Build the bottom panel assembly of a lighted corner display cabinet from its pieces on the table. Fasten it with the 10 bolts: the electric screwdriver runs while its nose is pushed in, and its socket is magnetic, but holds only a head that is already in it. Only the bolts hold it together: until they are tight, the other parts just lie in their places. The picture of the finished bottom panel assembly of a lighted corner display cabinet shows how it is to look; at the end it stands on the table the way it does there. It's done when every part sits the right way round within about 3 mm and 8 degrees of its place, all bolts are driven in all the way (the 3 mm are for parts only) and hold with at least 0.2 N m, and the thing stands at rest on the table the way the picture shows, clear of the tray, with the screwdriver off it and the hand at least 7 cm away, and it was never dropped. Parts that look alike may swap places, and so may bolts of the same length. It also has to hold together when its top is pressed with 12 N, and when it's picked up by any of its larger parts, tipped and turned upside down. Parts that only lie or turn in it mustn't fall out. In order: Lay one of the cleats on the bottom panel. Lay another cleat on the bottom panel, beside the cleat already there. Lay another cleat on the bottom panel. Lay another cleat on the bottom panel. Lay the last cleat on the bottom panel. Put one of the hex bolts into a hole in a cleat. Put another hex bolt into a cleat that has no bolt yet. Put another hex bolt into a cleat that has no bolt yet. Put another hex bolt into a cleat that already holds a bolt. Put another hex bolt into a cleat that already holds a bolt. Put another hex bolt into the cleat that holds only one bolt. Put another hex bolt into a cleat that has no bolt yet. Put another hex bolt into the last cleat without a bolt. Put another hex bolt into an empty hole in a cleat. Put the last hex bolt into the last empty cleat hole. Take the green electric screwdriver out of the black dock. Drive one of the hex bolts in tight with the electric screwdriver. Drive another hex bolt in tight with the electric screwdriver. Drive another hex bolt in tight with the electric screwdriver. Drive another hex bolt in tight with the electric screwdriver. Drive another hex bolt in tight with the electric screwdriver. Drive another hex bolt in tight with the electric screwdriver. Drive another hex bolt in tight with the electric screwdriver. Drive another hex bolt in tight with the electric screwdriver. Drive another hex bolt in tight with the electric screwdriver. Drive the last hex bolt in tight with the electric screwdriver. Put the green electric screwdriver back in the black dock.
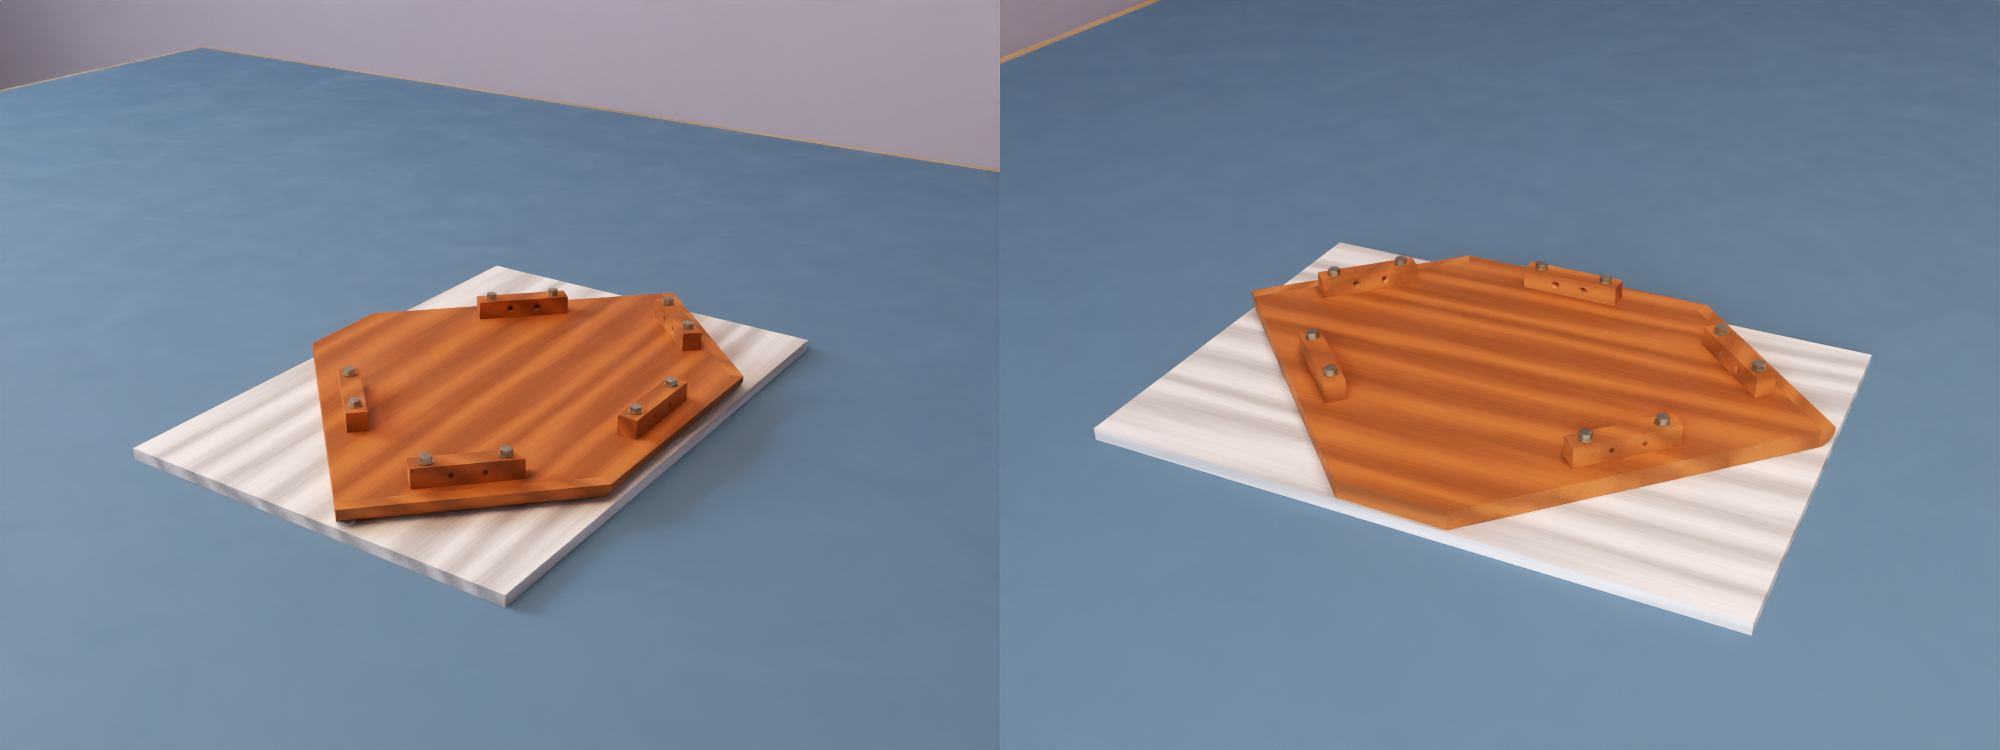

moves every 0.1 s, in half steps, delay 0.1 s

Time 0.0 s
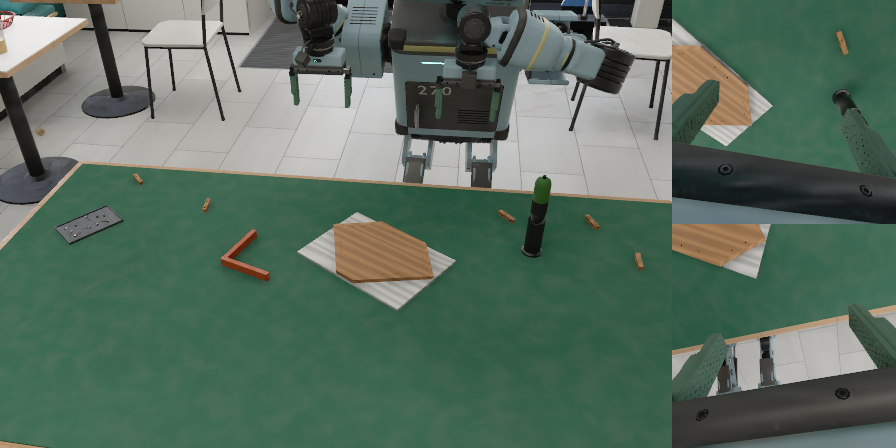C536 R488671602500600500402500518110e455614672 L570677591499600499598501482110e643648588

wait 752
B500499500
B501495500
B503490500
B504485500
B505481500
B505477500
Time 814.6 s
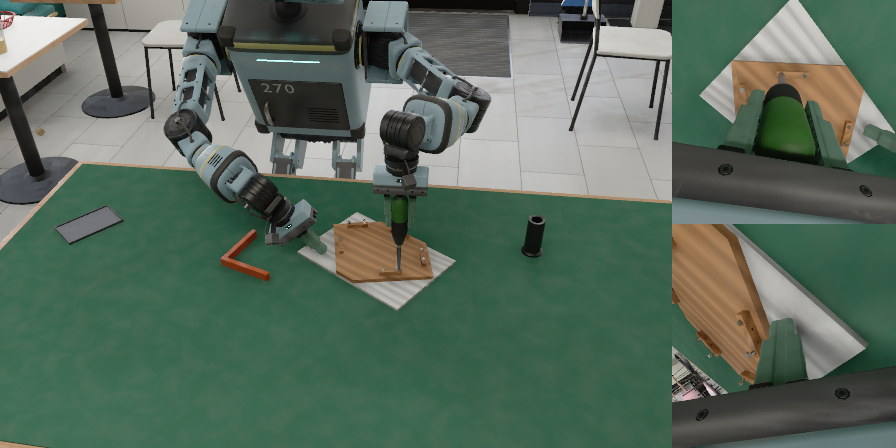C536 R487746560565576497424565503000e402697620 L529711535498599489401500514036e572676602

hold
L501512498
hold
hold
hold
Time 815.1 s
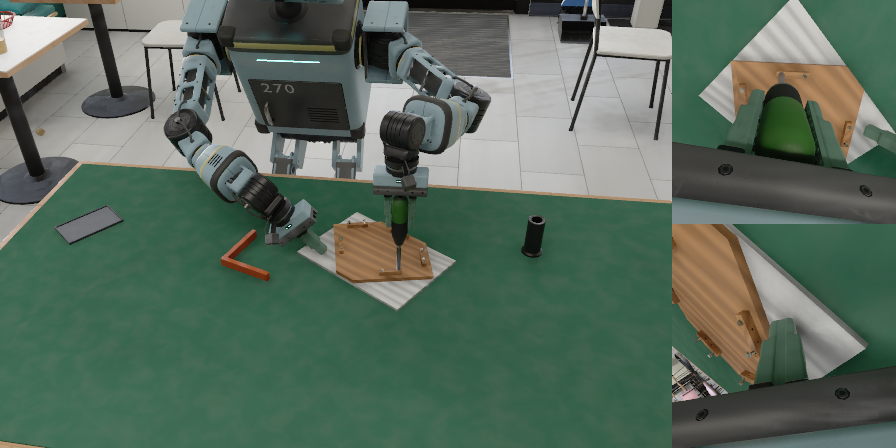C536 R487746560565576497424565503000e402697620 L529712535499599490401500514036e572676602

hold
hold
hold
hold
L501512498
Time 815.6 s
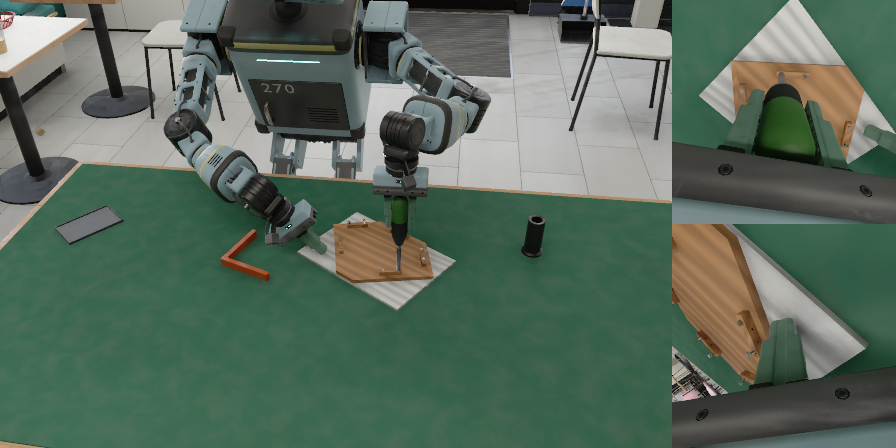C536 R487746560565576497424565503000e402697620 L529712535499599490401500514036e572676602

hold
L502512501
hold
hold
hold
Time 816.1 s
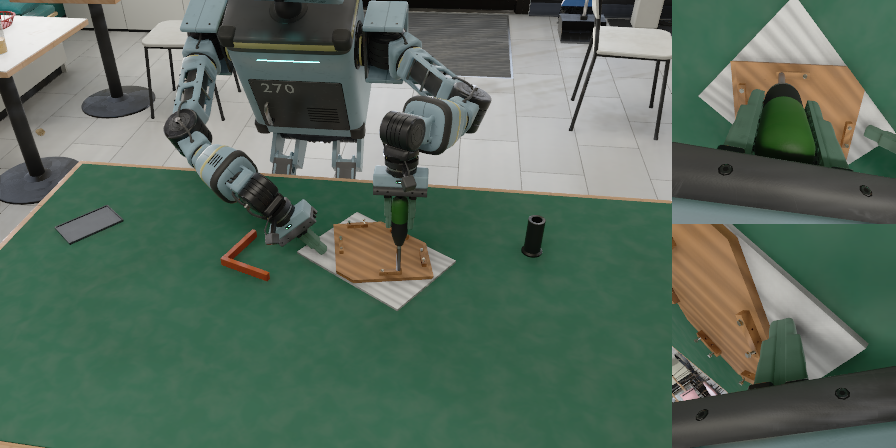C536 R487746560565576497424565503000e402697620 L529712535499599489401500514036e572677602

hold
hold
hold
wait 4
L501508498
L501506498501498498500
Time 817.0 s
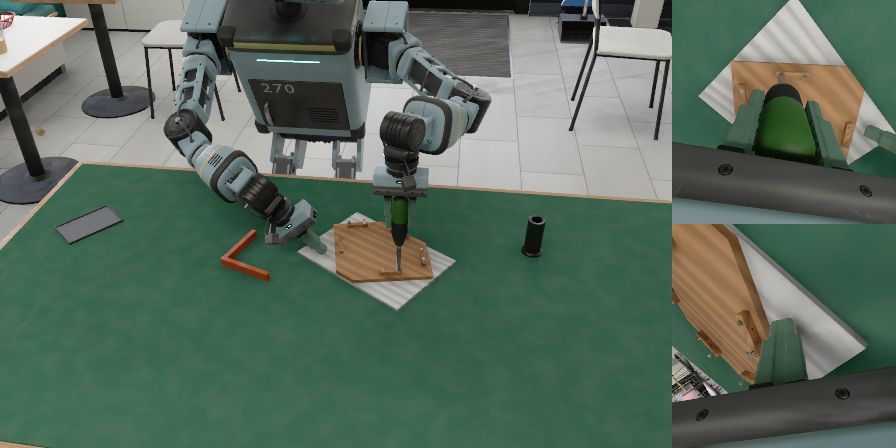C536 R487746560565576497424565503000e402697620 L529712535498599489401500514036e572677602

L501502498501496498500
L502498499500496500500
L502496499500496500500
L502494501
L500490500
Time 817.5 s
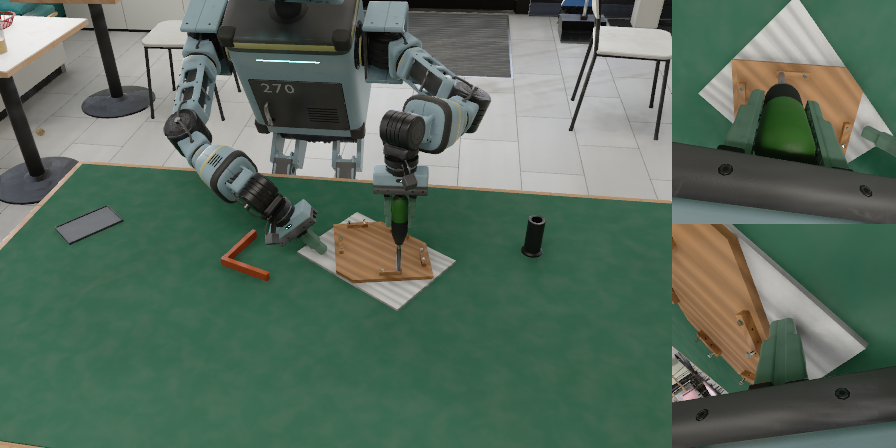C536 R487746560565576497424565503000e402697620 L529711535499599490401500511036e572676602

L501484498
L501484498
L500488500
L500488500
L500488500
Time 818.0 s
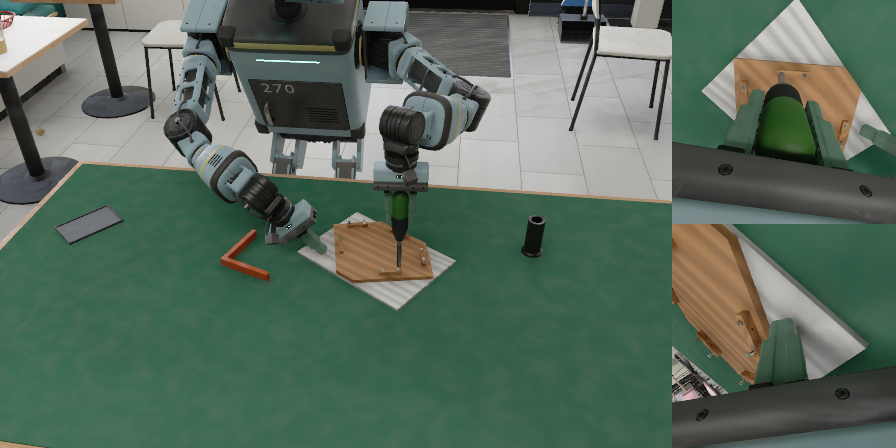C536 R487746560565576497424565503000e402697620 L529708535499599490401500511036e572675602

hold
hold
hold
hold
hold
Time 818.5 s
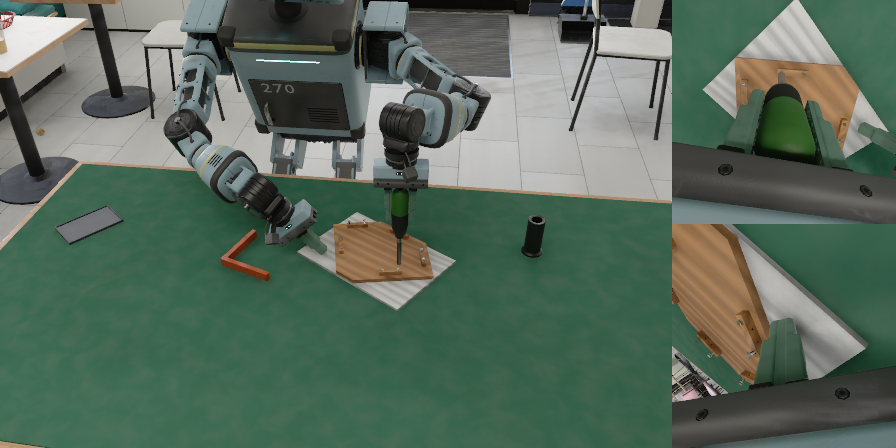C536 R487746560565576497424565503000e402697620 L529707535499599490401500511036e572674602

hold
hold
hold
hold
hold
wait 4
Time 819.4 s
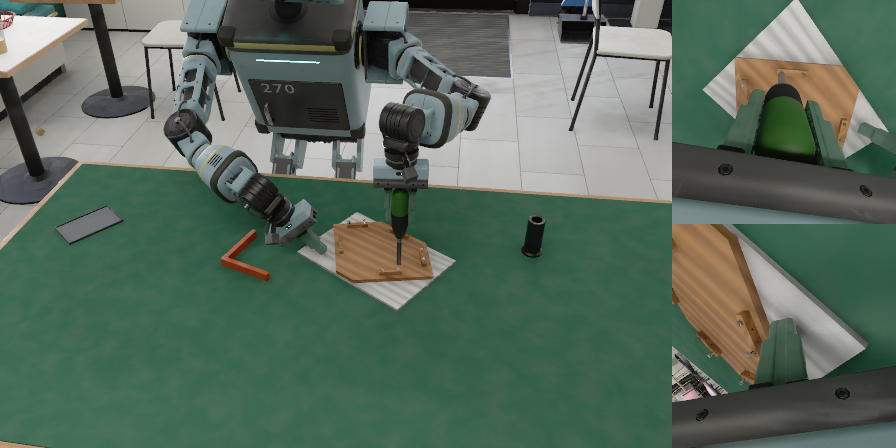C536 R487746560565576497424565503000e402697620 L529707535499599490401500511036e572674602

hold
hold
hold
hold
hold
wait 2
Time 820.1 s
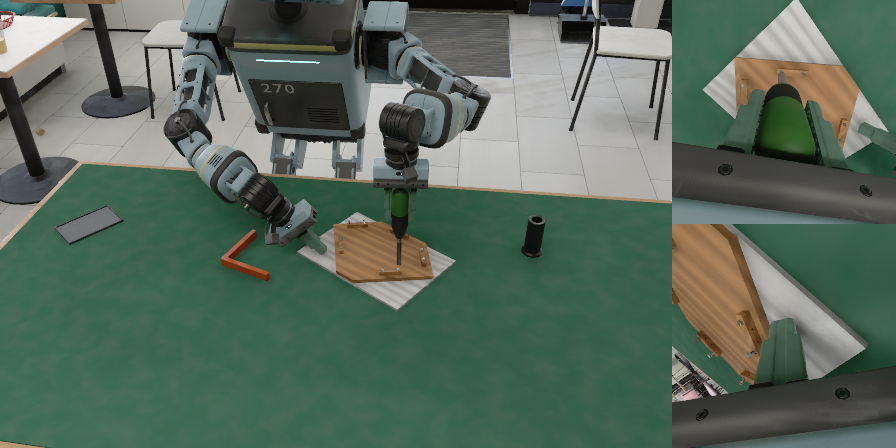C536 R487746560565576497424565503000e402697620 L529707535499599490401500511036e572674602

hold
hold
hold
hold
hold
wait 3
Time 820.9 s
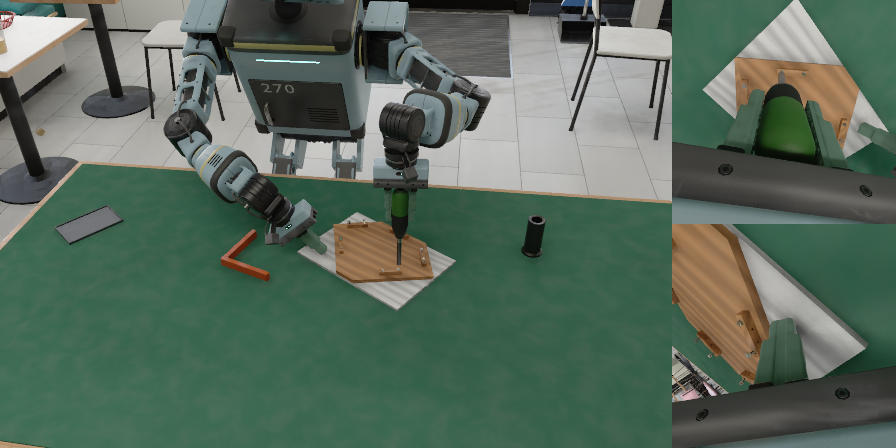C536 R487746560565576497424565503000e402697620 L529707535499599490401500511036e572674602

hold
hold
hold
hold
hold
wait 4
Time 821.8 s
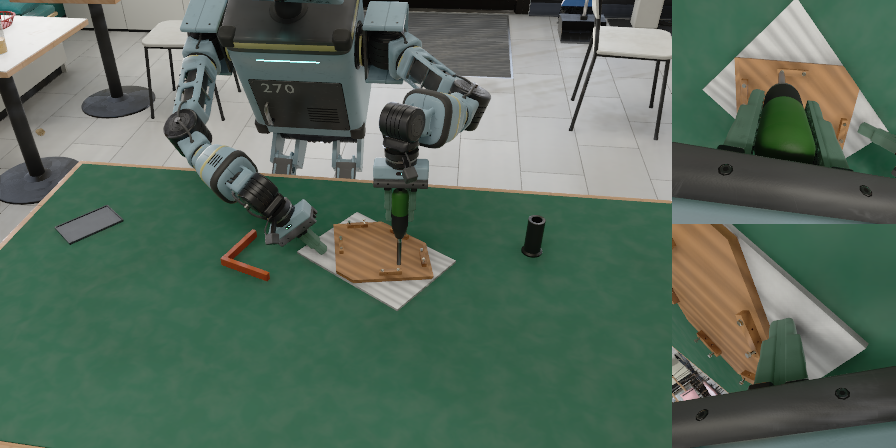C536 R487746560565576497424565503000e402697620 L529707535499599490401500511036e572674602

hold
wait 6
L508496502
L518494510
L537494517
L554496523
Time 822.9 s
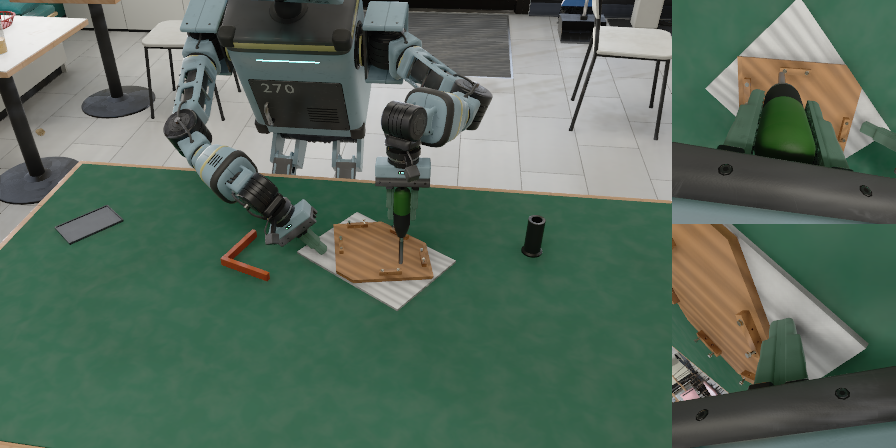C536 R487746560565576498424565503000e402697620 L530707536499599489401500511036e573674602

L558498524
L548502521
L531506516
L513508506
L502506499
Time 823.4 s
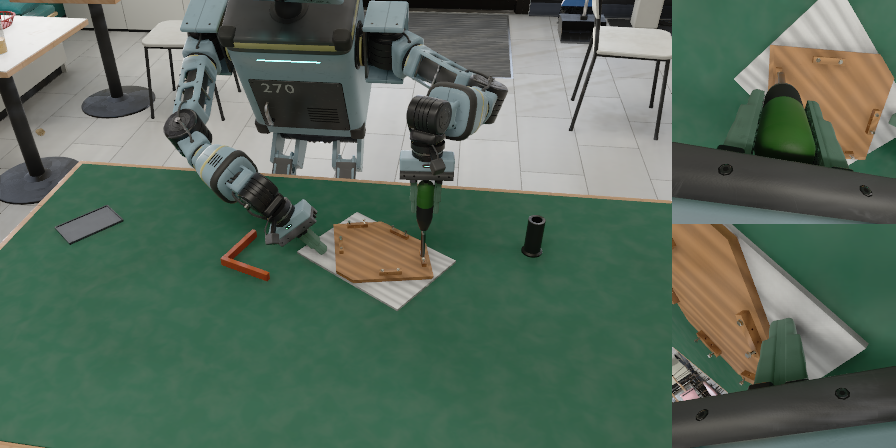C536 R487746560565576497424565503000e402697620 L543707542499599489401500511036e584675610

L501502498
hold
hold
hold
hold
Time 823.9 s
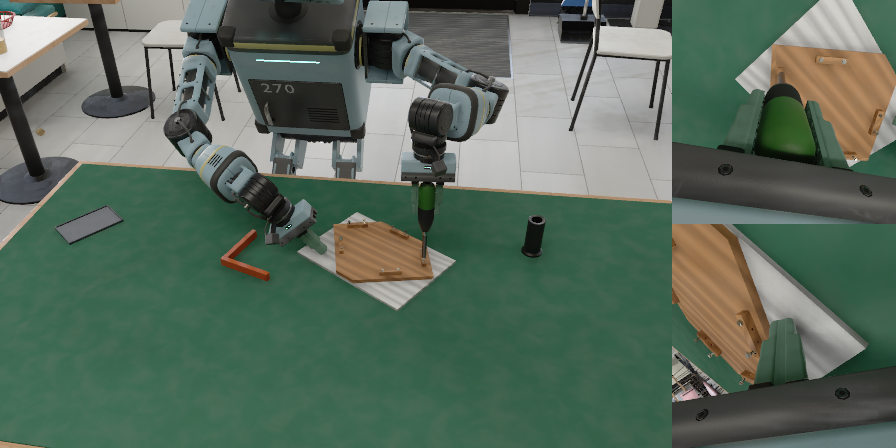C536 R487746560565576497424565503000e402697620 L544708542499599490401500511036e584675610

hold
hold
hold
hold
hold
hold
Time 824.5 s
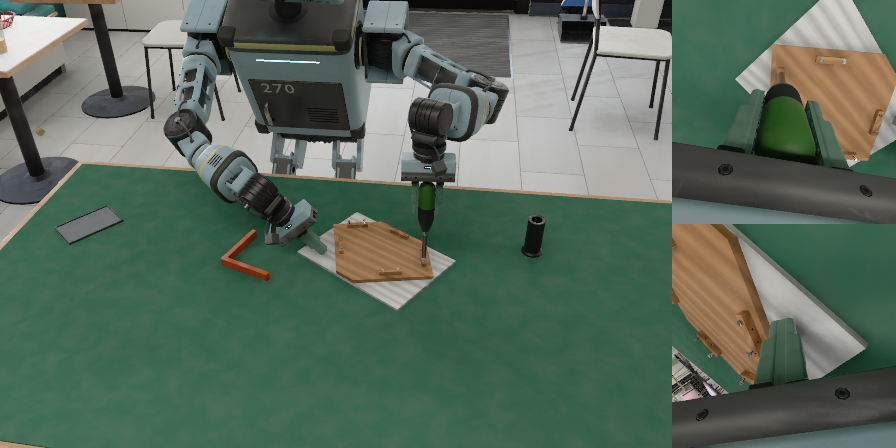C536 R487746560565576497424565503000e402697620 L544708542499599490401500511036e584675610

hold
hold
hold
hold
hold
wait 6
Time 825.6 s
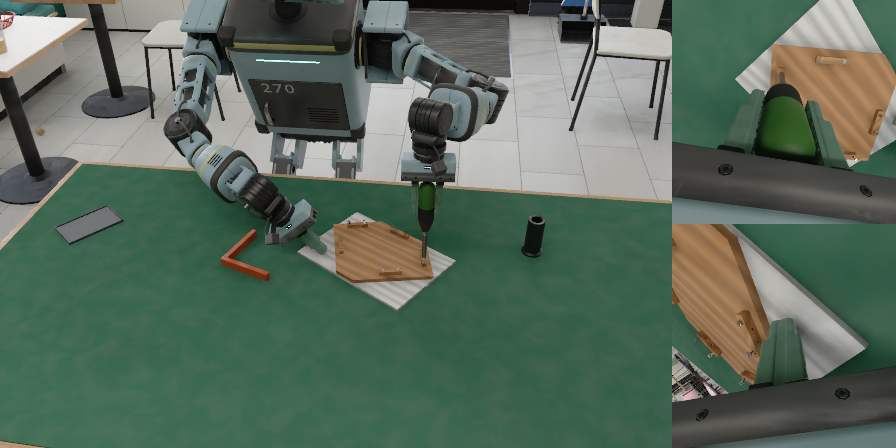C536 R487746560565576497424565503000e402697620 L544708542499599490401500511036e584675610

hold
hold
hold
hold
hold
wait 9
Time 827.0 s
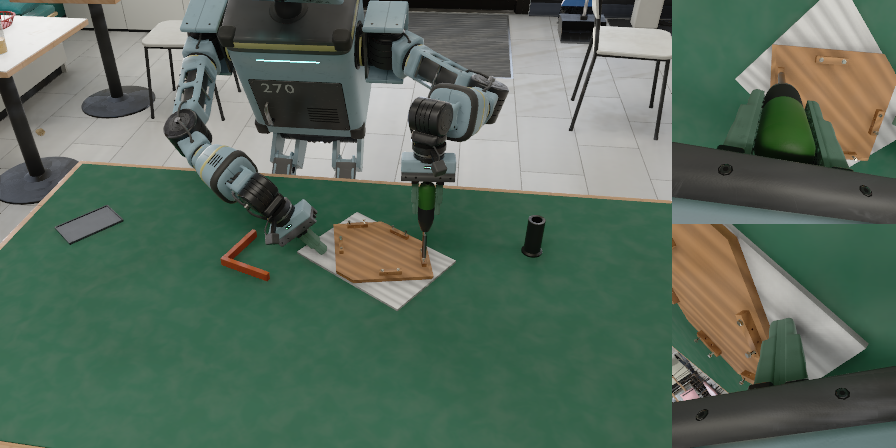C536 R487746560565576497424565503000e402697620 L544708542499599490401500511036e584675610

hold
hold
hold
hold
hold
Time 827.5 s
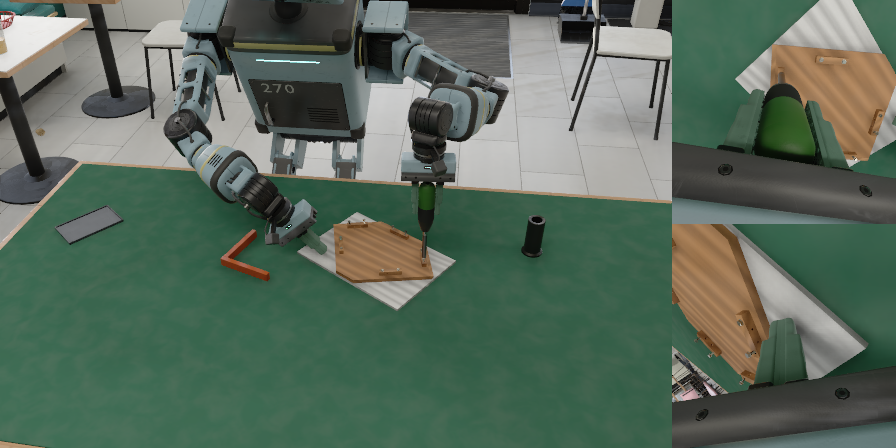C536 R487746560565576497424565503000e402697620 L544708542499599490401500511036e584675610

hold
hold
hold
hold
hold
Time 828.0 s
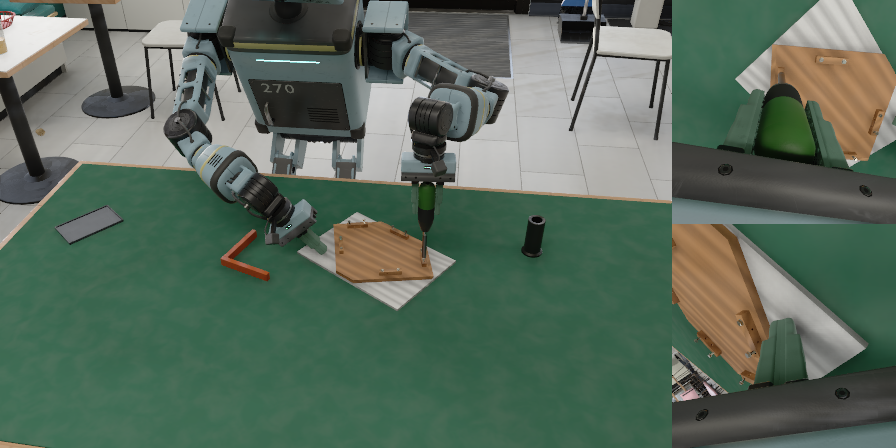C536 R487746560565576497424565503000e402697620 L544708542499599490401500511036e584675610

hold
hold
hold
hold
hold
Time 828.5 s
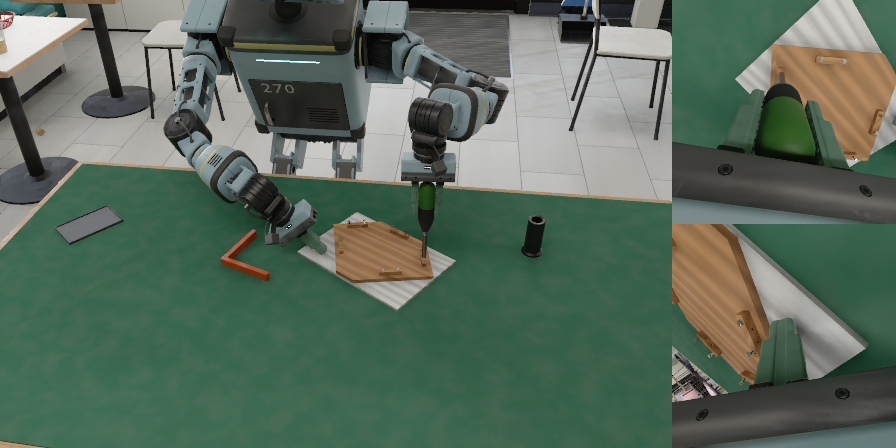C536 R487746560565576497424565503000e402697620 L544708542499599490401500511036e584675610

hold
hold
hold
L500500500
L500502500
L500502500
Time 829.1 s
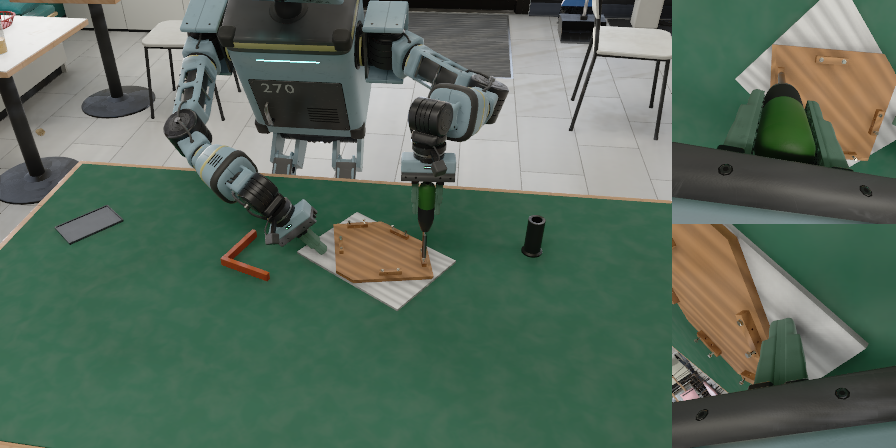C536 R487746560565576497424565503000e402697620 L544708542499599490401500511036e584675610

L500502500
L501502498
L501502498
hold
hold
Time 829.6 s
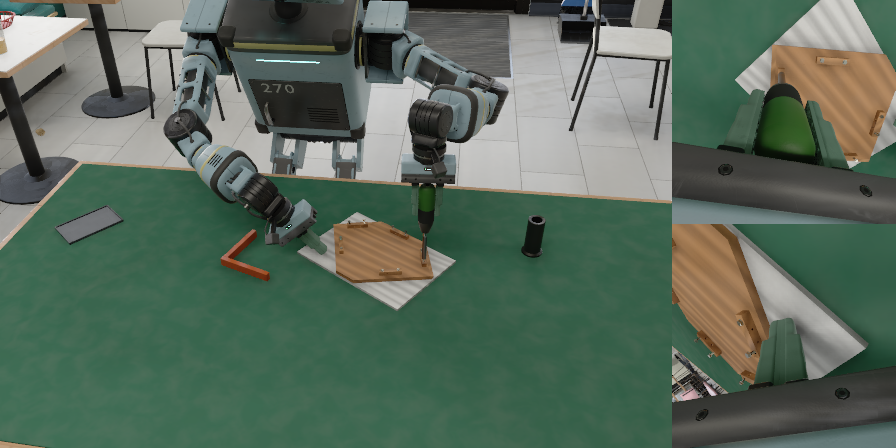C536 R487746560565576497424565503000e402697620 L544709542499599490401500511036e584676610

hold
hold
hold
hold
hold
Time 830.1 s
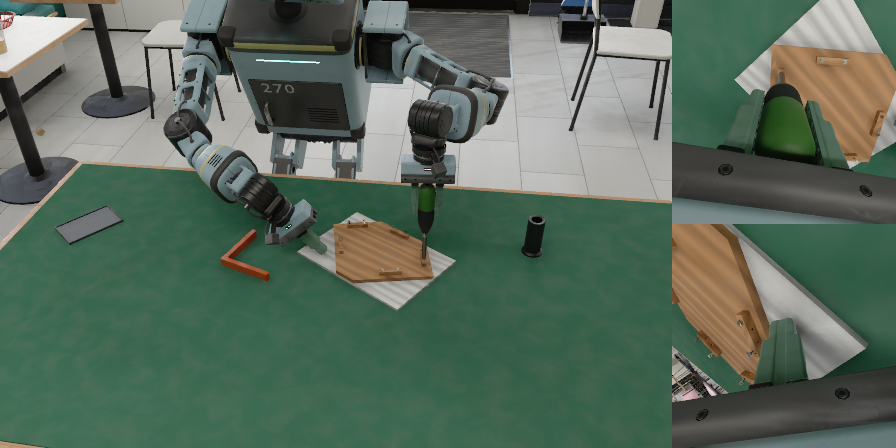C536 R487746560565576497424565503000e402697620 L544709542499599490401500511036e584676610

hold
hold
hold
hold
hold
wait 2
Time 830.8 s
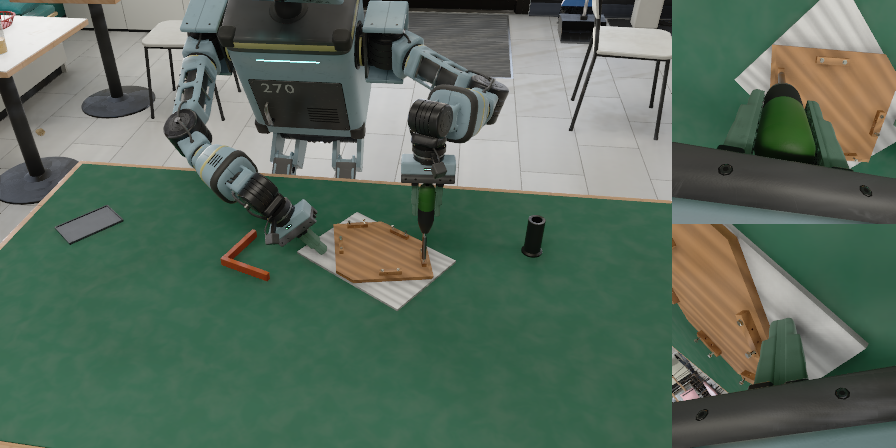C536 R487746560565576497424565503000e402697620 L544709542499599490401500511036e584676610

hold
hold
hold
hold
hold
hold
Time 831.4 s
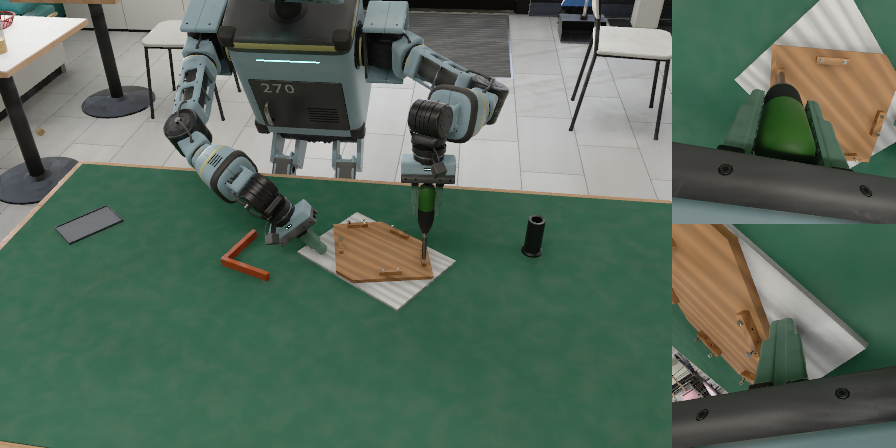C536 R487746560565576497424565503000e402697620 L544709542499599490401500511036e584676610

hold
hold
hold
hold
hold
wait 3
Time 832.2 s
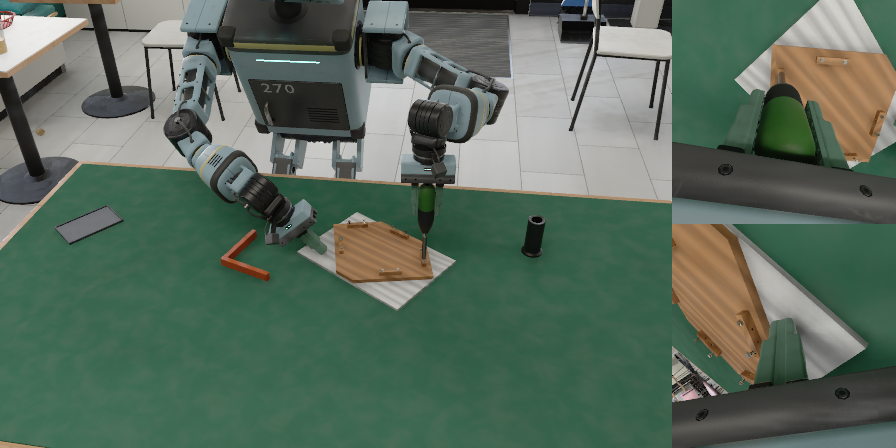C536 R487746560565576497424565503000e402697620 L544709542499599490401500511036e584676610

hold
hold
hold
hold
hold
hold
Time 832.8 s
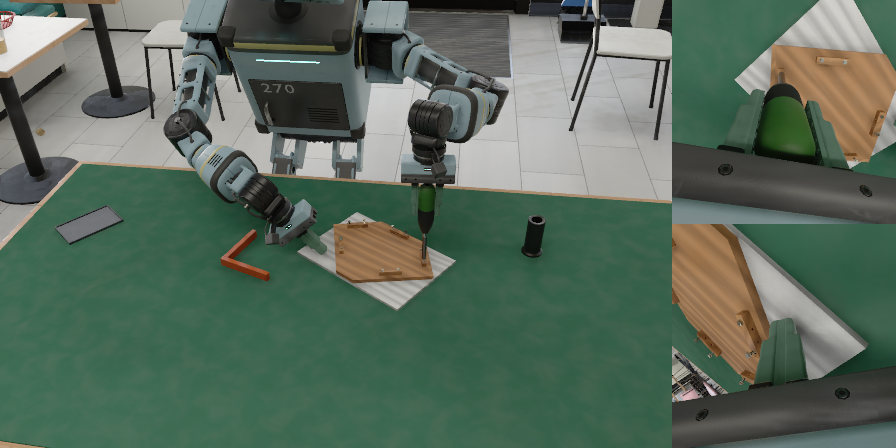C536 R487746560565576497424565503000e402697620 L544709542499599490401500511036e584676610

hold
hold
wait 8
L498500499
hold
L500502500
